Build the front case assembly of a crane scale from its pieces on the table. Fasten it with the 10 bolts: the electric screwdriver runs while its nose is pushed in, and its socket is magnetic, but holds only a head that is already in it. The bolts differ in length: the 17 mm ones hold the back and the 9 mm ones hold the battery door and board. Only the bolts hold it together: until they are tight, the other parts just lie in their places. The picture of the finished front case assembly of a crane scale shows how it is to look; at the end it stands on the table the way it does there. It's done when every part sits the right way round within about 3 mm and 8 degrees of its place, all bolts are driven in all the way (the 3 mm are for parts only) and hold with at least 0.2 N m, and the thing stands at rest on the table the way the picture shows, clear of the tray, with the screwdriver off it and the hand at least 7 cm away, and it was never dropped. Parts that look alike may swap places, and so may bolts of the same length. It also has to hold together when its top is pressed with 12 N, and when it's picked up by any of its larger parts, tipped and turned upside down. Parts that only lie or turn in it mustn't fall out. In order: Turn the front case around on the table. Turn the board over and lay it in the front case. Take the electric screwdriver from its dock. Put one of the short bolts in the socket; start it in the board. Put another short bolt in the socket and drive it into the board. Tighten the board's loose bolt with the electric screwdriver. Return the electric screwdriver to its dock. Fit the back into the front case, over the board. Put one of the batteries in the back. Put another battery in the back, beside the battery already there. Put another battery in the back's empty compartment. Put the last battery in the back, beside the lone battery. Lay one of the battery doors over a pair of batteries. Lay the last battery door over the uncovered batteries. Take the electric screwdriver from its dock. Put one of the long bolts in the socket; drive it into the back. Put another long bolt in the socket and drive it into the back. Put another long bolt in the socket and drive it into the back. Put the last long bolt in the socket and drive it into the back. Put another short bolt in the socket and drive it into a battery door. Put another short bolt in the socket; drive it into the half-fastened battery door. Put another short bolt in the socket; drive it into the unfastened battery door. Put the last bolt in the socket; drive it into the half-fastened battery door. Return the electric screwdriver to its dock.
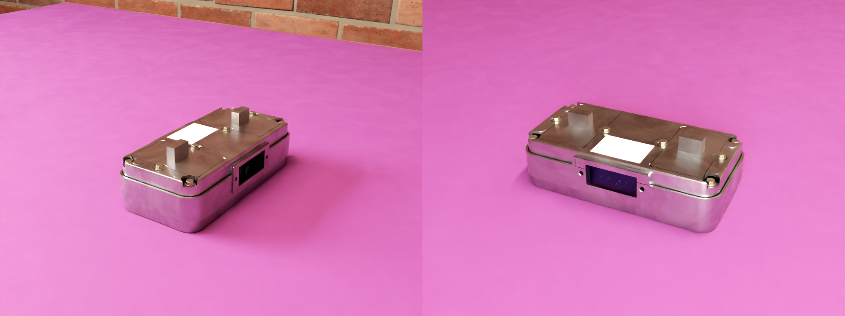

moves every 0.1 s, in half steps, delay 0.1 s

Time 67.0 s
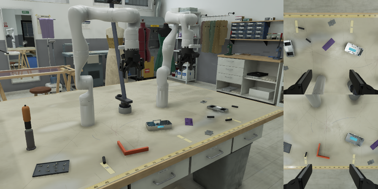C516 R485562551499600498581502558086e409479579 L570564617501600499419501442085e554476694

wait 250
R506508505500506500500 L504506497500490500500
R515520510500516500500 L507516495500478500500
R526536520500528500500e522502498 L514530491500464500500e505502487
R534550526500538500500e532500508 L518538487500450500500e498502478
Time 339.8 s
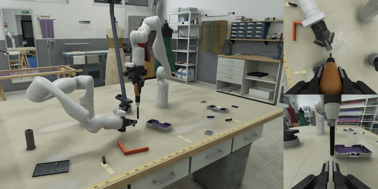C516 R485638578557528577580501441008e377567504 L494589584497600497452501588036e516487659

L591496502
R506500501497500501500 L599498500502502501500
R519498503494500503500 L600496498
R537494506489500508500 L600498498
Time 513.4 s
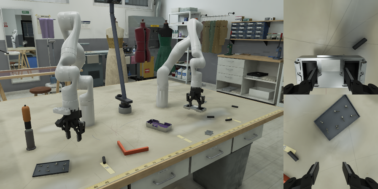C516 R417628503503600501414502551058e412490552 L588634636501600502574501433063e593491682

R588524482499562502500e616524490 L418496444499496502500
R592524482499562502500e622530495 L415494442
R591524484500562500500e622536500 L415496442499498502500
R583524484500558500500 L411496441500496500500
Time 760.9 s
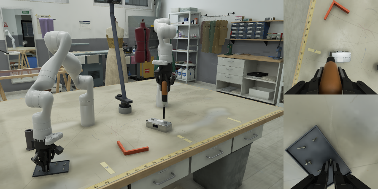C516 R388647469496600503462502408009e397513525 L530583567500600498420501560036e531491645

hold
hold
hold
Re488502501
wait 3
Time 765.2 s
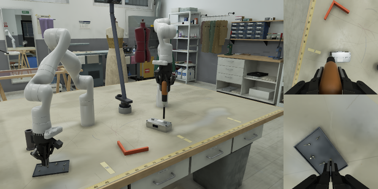C516 R388641469496600503462502408002e395509528 L530583567500600498420501560036e531491645

hold
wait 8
R500498500
R502488501
R506476505499498497500
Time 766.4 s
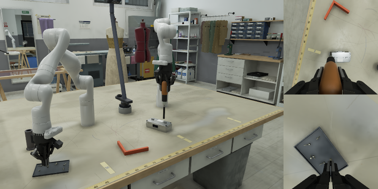C516 R388640470496600504462502408002e394509528 L530583567500600498420501560036e531491645

R524478524496492491500 L500498500498500499500
R541492546495484484500
R560502563494478477500
R565500570491474473500
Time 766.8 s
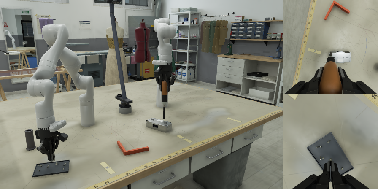C516 R397637478507600500472502404002e389503536 L530583567500600497420502560036e530491646

R569500576493474469500
R571500580494472468500
R570498579496472469500
R570498577499474468500
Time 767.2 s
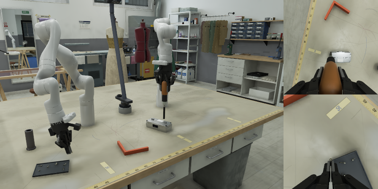C516 R411638494528596499493502400002e376500544 L530583567500600498420502560036e530491646

R570500577501474467500
R571502580501472467500
R571500580503472468500
R570500581505474469500
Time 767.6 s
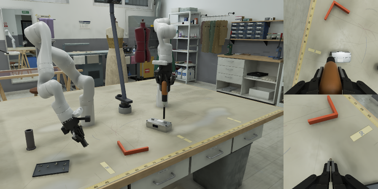C516 R427638511548587508514502401002e362506545 L530583567500600497420502560036e530491646

R570498579506474467500
R570498579508472468500
R568500578509472469500
R569500581511472470500
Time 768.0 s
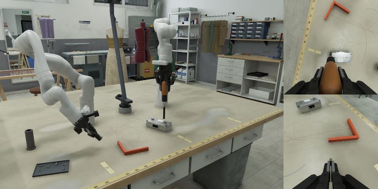C516 R442638527563574523534501406002e350519540 L530583567500600497420502560036e530491646

R567500580513474471500 L489498503500504500500
R569500581514474473500e494584443 L474496507500508500500
R570500579514472473500 L451496515500514500500
R570500579516472474500 L434494522500520500500
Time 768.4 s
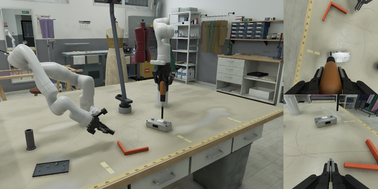C516 R457638544570557543552501415002e348537528 L525583568500600498424502565036e529490647

R568500578517474475500 L416494527500524500500
R567500580519474476500 L407494531500528500500
R564498580521472477500e554606435 L402496533502530501500
R565498579521474477500 L405496532502528501500
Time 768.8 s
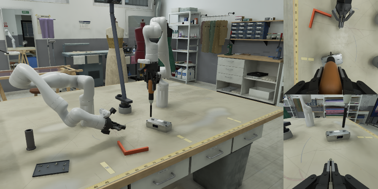C516 R470639560568540561567501425002e353554518 L508582574499600498436501577036e525489651

R560498572519476481500 L411498528500526500500
R553500563517478484500 L422502525500522500500
R541498546514484487500 L446510517500516500500
R528498533511488492500 L471518508500508500500
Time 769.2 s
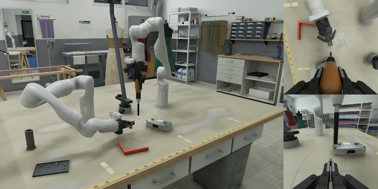C516 R484638575559520578580500439002e370579506 L489583580499600498452502588036e518489653

R515500515506494497500 L489514503
R505500507 L496504503501502503500
Re503496499
L503498499500500500500
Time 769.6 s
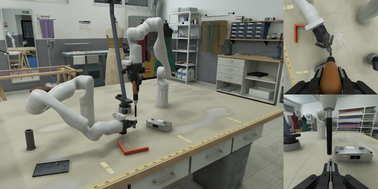C516 R486638578557516580581501442002e374582504 L487585581498600498454501589036e518490653

hold
hold
hold
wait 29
L500498500500502500500
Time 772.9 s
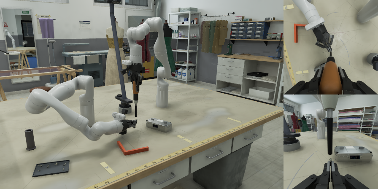C516 R486638578558517580581501442002e374581504 L487585580499600498454501589036e518490652

L501498498500512500500
L502500496500526500500
L502500496500534500500
L501500498500534500500
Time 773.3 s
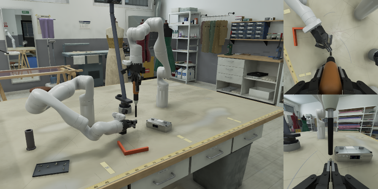C516 R486638578558517580581501442002e374581504 L487586580499600499466501594036e518490652

L500500500500534500500
L502500501500534500500
L502500501500534500500
L500500500500534500500
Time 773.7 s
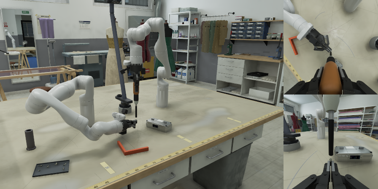C516 R486638578558517580581501442002e374581504 L487586580498600499494501600036e520490651

L498500499500536500500
L500500500500536500500
L500500500499534502500
L500500500499534502500
